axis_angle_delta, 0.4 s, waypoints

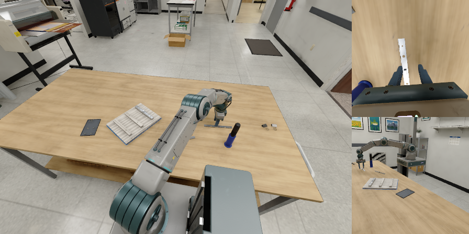R -228 -628 32, 1 0 -100, 8 -100 0, 42. Base. Head -80 47. Camera -63 71 784, 12 -67 -73, -98 -17 0

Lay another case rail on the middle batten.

position: -1.9 1.5 1.2; rotation: -0.92 -0.20 0.34 0.1; gripper: 5.2
base: 0.0 0.0 0.0
